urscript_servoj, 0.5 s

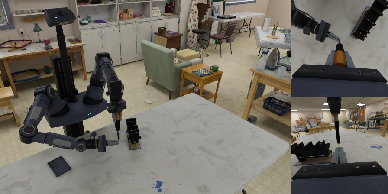R joints 37 94 54 87 54 17 19, 582 69 129, 43 90 -6, 90 -43 0, 2. L joints -29 50 -21 56 -4 80 12, 588 78 311, 0 0 -100, 6 100 0, 28. Torso joints 549. Base. Camera 1550 -423 1081, -70 52 -50, 59 81 1
servoj([0.6373, 1.6376, 0.9377, 1.5201, 0.9511, 0.3014, 0.3249]) # right
rq_move(251) # right
servoj([-0.5043, 0.8737, -0.3674, 0.9823, -0.0618, 1.4045, 0.2078]) # left
rq_move(191) # left
set_torso([0.549])
set_base([0.000, 0.000, 0.0000])

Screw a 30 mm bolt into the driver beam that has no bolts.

servoj([0.6367, 1.6358, 0.9398, 1.5223, 0.9520, 0.2999, 0.3252]) # right
rq_move(255) # right
servoj([-0.6043, 0.9062, -0.5962, 0.9907, 0.1175, 1.4009, 1.1194]) # left
rq_move(255) # left
set_torso([0.548])
